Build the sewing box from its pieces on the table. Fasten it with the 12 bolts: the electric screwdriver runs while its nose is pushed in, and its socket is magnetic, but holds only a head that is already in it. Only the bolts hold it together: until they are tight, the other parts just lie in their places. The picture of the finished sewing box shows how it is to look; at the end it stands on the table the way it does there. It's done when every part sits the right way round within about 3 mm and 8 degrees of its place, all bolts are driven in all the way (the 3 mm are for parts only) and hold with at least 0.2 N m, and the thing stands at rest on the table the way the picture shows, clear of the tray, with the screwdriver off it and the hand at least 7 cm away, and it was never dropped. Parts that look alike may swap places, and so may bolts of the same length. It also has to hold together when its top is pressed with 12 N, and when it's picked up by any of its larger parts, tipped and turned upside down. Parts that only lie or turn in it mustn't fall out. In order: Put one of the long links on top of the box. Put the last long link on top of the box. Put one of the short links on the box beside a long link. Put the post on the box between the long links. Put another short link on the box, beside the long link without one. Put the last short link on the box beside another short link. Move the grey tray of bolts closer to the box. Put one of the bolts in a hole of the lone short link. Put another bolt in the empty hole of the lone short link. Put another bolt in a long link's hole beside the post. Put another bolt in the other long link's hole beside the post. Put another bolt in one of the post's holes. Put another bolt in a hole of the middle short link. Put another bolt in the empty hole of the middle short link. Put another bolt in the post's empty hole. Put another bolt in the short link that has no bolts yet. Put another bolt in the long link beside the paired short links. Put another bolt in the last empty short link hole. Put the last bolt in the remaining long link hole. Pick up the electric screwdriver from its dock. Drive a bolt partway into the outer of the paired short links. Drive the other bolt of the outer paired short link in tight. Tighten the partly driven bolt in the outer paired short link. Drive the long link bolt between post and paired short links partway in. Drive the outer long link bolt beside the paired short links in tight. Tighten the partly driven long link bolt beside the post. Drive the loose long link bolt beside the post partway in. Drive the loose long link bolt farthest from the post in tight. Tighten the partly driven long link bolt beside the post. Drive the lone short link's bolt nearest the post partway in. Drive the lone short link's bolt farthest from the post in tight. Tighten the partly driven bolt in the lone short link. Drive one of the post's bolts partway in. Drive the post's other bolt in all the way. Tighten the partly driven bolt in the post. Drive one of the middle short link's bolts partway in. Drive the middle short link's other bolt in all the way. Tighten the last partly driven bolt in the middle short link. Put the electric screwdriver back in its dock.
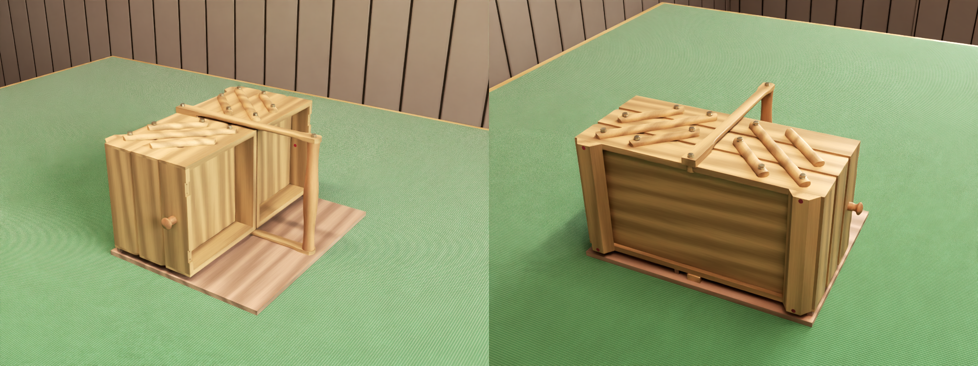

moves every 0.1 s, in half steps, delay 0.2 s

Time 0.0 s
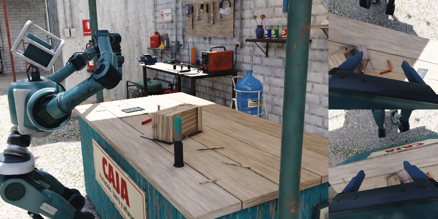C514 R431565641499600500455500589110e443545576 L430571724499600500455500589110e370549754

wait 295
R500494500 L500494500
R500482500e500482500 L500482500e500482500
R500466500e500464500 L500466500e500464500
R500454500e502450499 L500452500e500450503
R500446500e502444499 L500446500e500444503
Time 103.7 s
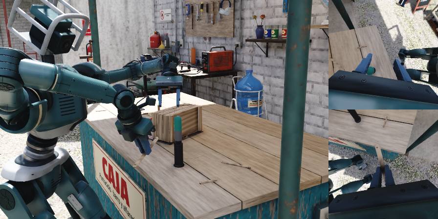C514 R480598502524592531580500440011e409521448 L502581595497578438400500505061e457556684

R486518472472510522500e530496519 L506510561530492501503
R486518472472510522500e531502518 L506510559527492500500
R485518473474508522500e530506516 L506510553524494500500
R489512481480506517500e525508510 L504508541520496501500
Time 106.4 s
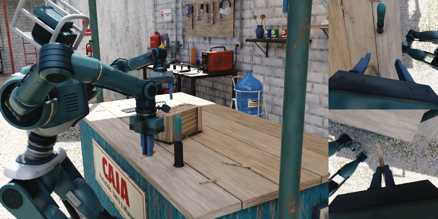C514 R482603523500600500583500445011e434521475 L491584647507594465402500480069e430555709

L500500497 B492513527
B496506513
B498506511
B497513522
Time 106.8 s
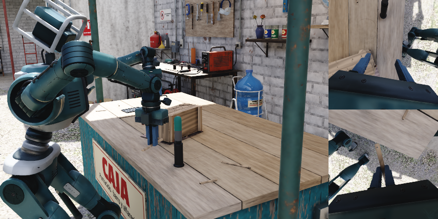C514 R484603539501600500588500452011e440521487 L481584664510593466404500471069e416555720

B495521538
B492528549
B491531554
R500500500 B491531554
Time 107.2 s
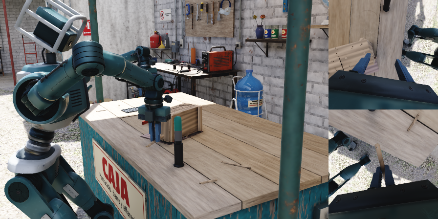C514 R487603557500600500592500461011e448521501 L472585680513594467407500462069e402555730

B492527548
B494522538
B496513523
B498506511
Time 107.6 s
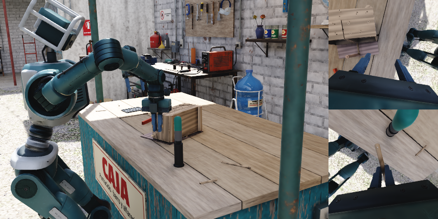C514 R487603585500600500597500474011e457521523 L455584705518593469414500449069e378555744

B500505510
B500512521
B500521535
B499528546
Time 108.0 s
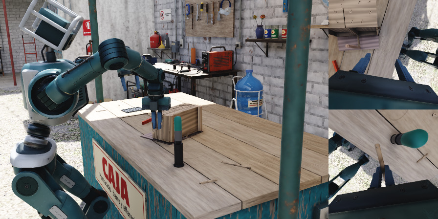C514 R487604592500600501598500478011e459521530 L450584710519594471416500446069e372555747

B499532551
B499532551
B499529547
B499523539
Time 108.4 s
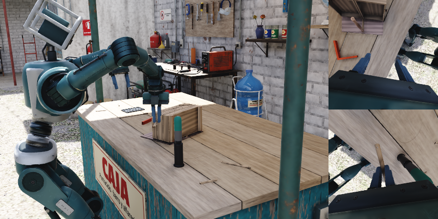C514 R485603621500600500600500492011e466521555 L432584733523594473424500435069e349555758

B500516527
B500507513
hold
hold
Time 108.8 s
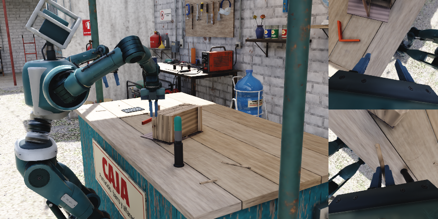C514 R482603638500600500600500501011e469521571 L419585745525593475430500428069e335555763

hold
hold
hold
hold
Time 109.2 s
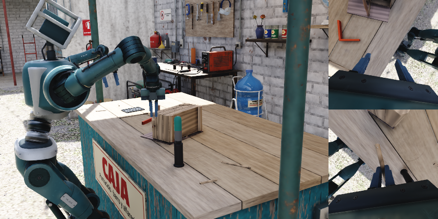C514 R482603637500600500600500501011e469521570 L420584744525594475430500428069e335555762

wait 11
R501500502
R504498510
R507498523e510514518
R514494546
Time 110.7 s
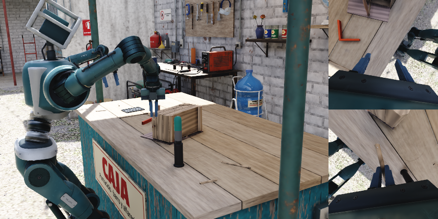C514 R482603638500600501600500501011e469521571 L420584744525594475430500428069e335555762

R522492565
R527490580
R531490587
R532488591
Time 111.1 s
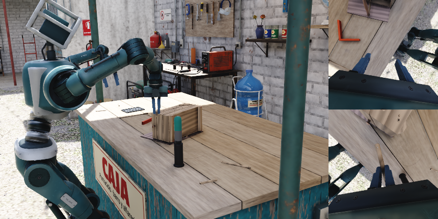C514 R486602650500600500600500501011e472524582 L420584744525594475430500428069e335555762

R532486591
R532488591
R533488593502498499500
R534492587
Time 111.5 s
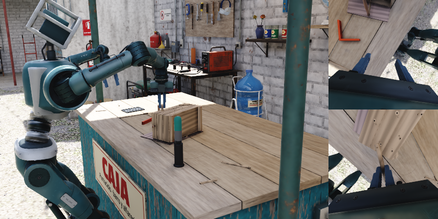C514 R493599669500600500600500501011e471529601 L420584744525594475430500428069e335555762

R530496580
R521510561
R514524541
R509528519
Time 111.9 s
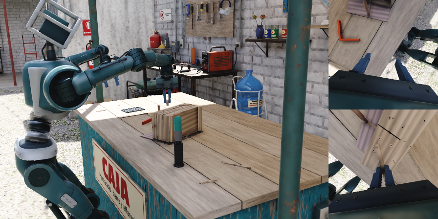C514 R499599686500600501600500502011e467537620 L420584744525594475430500428069e335555762

R504524507
hold
R500506500
hold
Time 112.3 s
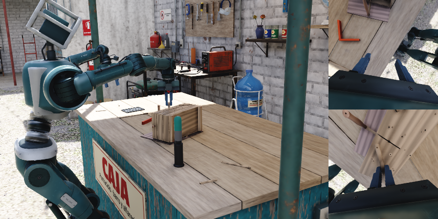C514 R500603688500600501600500502011e466541624 L420584744525594475430500428069e335555762

hold
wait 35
R500510497
R499522496500498500500
R500528497500496500500
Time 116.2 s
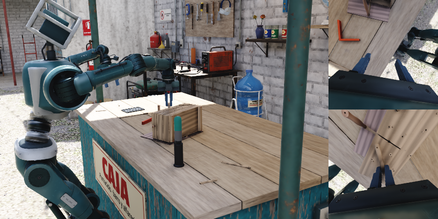C514 R500604688500600501600500502011e466541624 L420584744525594475430500428069e335555762

R500526497
R500520497
R500512497
R502508499
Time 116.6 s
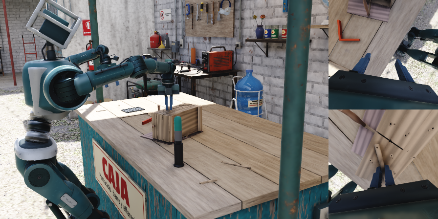C514 R500609687500600501600500504011e467544623 L420584744525594475430500428069e335555762

R500506500
R500506500
R500506500
hold
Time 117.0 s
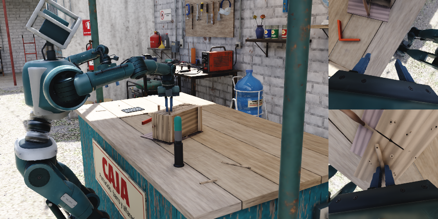C514 R500611687500600501600500504011e467544623 L420584744525594475430500428069e335555762

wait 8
R502502499500500500514
R502500499500500500508
hold
hold
